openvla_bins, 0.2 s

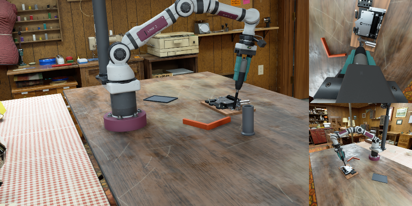R 352 -103 1533, -14 97 22, 90 3 44, 32. Camera 450, -7 -97 -25

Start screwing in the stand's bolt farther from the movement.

124 127 128 129 129 122 1
